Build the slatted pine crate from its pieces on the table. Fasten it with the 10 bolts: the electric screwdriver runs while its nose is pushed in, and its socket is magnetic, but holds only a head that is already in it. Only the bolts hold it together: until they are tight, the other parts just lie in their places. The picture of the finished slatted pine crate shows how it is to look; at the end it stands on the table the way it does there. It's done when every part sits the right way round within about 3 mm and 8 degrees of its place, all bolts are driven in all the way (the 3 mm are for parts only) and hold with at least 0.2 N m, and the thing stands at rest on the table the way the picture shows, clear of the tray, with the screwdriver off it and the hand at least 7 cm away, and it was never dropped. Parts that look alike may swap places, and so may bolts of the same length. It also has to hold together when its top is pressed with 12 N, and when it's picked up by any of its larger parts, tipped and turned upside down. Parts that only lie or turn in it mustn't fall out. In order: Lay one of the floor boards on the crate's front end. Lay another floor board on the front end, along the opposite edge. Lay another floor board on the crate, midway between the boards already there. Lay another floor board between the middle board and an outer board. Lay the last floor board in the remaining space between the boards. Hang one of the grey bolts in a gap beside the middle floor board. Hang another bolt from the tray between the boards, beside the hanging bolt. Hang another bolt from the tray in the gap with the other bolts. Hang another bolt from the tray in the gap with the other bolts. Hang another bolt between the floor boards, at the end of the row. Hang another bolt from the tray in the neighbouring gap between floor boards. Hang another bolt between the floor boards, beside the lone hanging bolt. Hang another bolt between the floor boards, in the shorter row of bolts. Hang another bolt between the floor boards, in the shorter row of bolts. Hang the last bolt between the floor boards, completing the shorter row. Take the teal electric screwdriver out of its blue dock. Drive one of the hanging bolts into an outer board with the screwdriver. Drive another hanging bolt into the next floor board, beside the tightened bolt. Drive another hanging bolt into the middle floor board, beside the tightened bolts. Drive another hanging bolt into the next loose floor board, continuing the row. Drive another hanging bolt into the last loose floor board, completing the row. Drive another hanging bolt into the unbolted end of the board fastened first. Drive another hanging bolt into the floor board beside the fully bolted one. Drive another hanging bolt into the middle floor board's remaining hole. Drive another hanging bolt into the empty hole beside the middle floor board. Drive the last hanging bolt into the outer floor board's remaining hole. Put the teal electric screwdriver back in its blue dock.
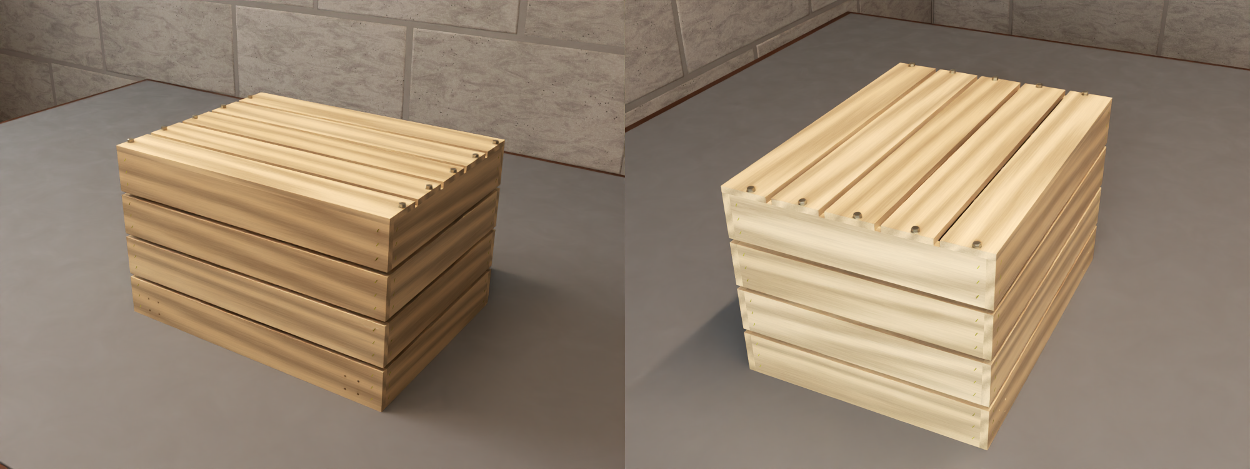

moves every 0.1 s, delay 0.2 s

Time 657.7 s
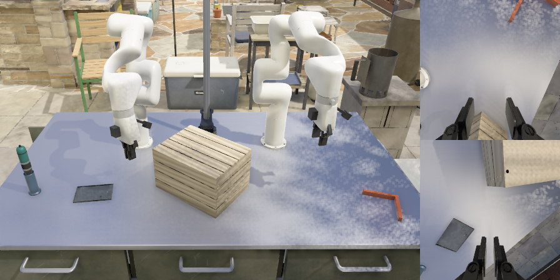C532 R423697532507598484566483426011e421605643 L603686544500600500518500402051e582606647

R476518496498529488500
R477519496498529487500
R478521496499528487500
R477522496500529486500
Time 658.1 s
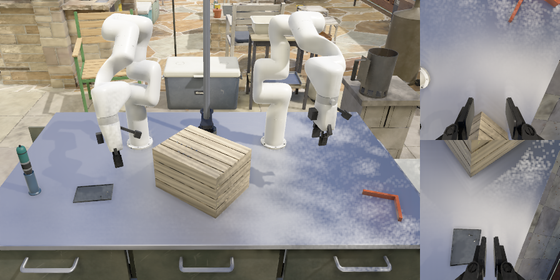C532 R411705530515596475523472407011e420604639 L603686544500600500518500402051e582606647

R478523495500529485500
R479522494500527485500
R479523495501526484500
R480525496502527483500
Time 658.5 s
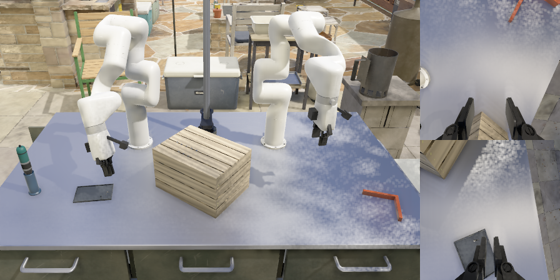C532 R401715528523591466475472407011e416603631 L603686544500600500518500402051e582606647

R484527497503527483500
R488525498503524484500
R492523499503520486500
R496518498502514490500
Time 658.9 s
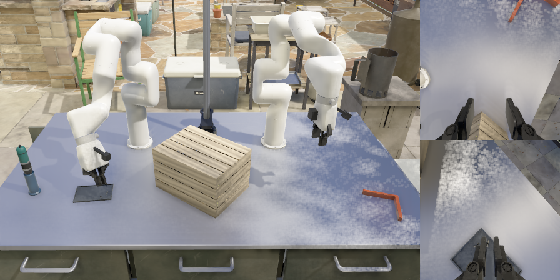C532 R393726526530586458435487425011e410604618 L603686544500600500518500402051e582606647

R499513499
R500507500500502499500
R500502500
hold
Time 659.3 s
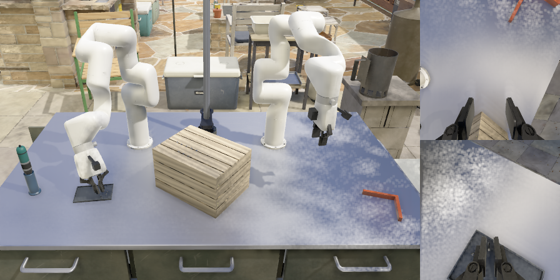C532 R391734526534582454420500441011e406606609 L603686544500600500518500402051e582606647

hold
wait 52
R500502500
R500505500
R500508500
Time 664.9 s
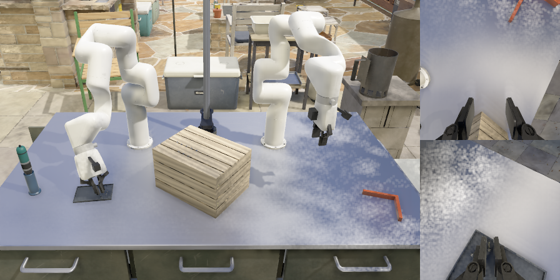C532 R391734526534582454419500441011e406606609 L603686544500600500518500402051e582606647

R500508500
R501508501
R501505501
R501503500
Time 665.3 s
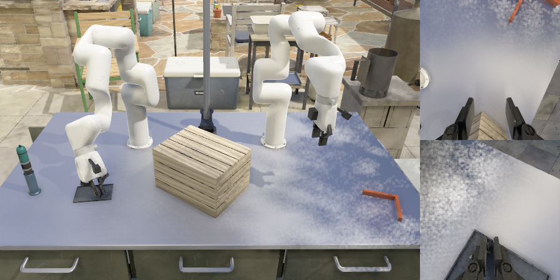C532 R391737526534582454419500441011e404607606 L603686544500600500518500402051e582606647

hold
R500502501
R500502501
R500502501500500500494
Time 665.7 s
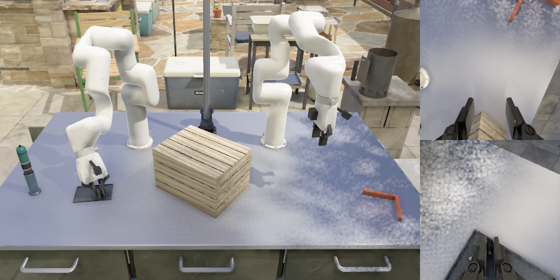C532 R391739526534582454419500441011e404608605 L603686544500600500518500402051e582606647

R500502501500500500494
R500502501500500500494
hold
hold
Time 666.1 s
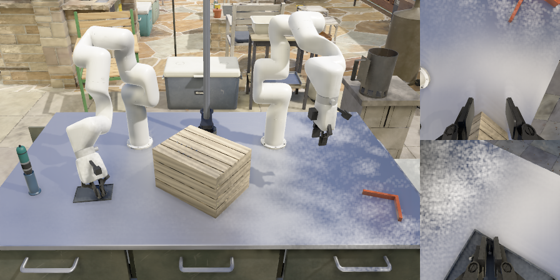C532 R391739526534582454419500441008e404608605 L603686544500600500518500402051e582606647

hold
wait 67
R500501501
R500495501
R501487501500499501500
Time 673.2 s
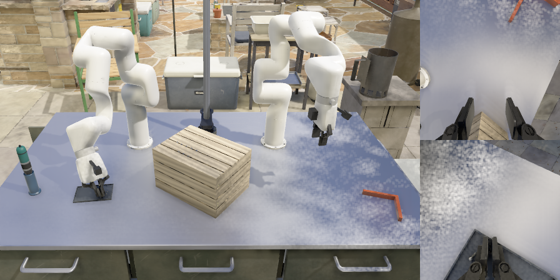C532 R391739526534582453419500441006e404608605 L603686544500600500518500402051e582606647

R502478499498491507500
R504475500498482513500
R509473502497476517500
R513473504497474518500
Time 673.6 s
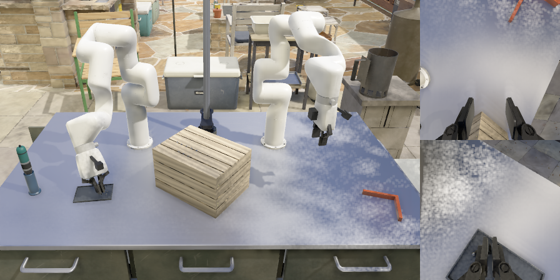C532 R392733527532583455425493434006e406606610 L603686544500600500518500402051e582606647

R516475504497473518500
R518476503498473517500
R521478505499472516500
R521476504499471516500
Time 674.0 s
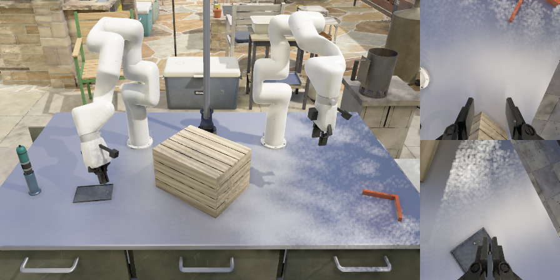C532 R398721528525590463461474412006e412603623 L603686544500600500518500402051e582606647

R521477505500471515500
R522476505501471514500
R522477505502471514500e512503519
R523479505502470513500
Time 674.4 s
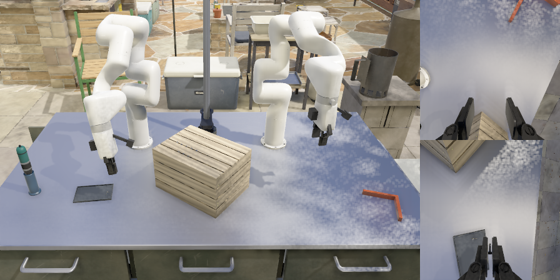C532 R407711530517594471509470405006e417604635 L603686544500600500518500402051e582606647

R523479506503469512500
R524479508504469512500
R523480508504471511500
R526480507505469510500
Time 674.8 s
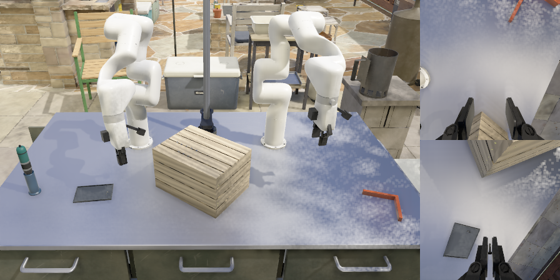C532 R417702533509598481555479419006e421605642 L603686544500600500518500402051e582606647

R525483507506470509500
R526485506506470508500
R527485506507469508500
R526485506508469507500
